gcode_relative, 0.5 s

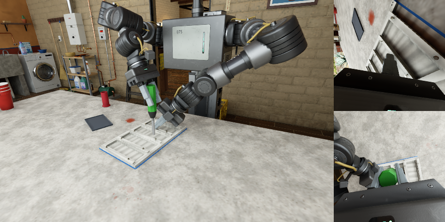R 583 96 179, 2 45 -90, 100 -5 0, 31. L 510 38 34, 23 -67 -71, -23 67 -71, 0. Base. Camera 1031 457 388, -75 -52 -40, -56 83 -3

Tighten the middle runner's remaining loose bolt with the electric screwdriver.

T1 G91 G1 X-0.4 Y3.8 Z0.1 A0.0 B0.0 C0.0 S0.0
T2 G91 G1 X0.0 Y-0.2 Z-4.0 A0.0 B0.0 C0.0 S0.1
